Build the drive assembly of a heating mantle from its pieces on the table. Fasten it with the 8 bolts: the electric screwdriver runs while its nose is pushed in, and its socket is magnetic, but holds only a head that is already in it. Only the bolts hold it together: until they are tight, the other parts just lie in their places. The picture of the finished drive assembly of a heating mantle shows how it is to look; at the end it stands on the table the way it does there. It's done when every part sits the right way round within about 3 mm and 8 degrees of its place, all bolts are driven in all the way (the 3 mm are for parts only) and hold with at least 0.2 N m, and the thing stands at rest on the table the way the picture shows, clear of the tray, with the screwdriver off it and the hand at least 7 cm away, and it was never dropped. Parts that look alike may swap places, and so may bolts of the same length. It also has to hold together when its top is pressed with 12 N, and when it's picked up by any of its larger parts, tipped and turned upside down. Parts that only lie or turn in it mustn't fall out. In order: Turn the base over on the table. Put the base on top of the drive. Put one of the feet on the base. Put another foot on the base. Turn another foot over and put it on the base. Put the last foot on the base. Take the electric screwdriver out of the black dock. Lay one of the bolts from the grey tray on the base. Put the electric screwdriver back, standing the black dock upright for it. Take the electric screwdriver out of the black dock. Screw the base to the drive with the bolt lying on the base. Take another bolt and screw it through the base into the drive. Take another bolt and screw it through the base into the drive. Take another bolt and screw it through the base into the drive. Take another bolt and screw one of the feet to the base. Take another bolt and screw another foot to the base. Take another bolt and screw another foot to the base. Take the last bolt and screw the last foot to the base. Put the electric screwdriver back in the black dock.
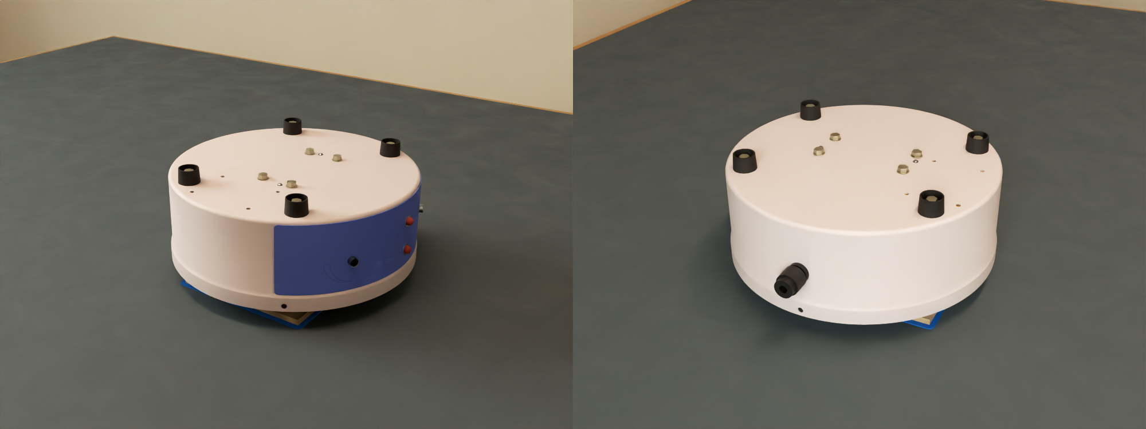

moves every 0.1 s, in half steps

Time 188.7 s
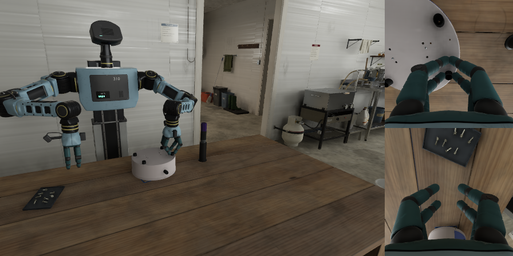C517 R382600461495600495451502587033t519475631i519524631m481524631r481476631e311546486 L478606509494599510589501546000t519506630i519494630m481486631r481514631e497559578

R402500440502556502500i500502500m500502500 L500504500
R407502443499554504500
R431512456500540502500
R460524474500524502500
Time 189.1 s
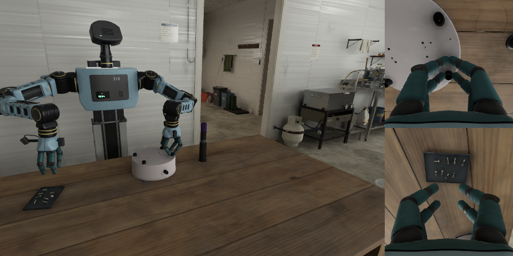C517 R367602452493600497479501598036t519474631i519526631m481526631r481474631e303545490 L478606509495599509589501545000t519506630i519494630m481486631r481514631e497559578

R483524491
hold
R500502502
hold
hold
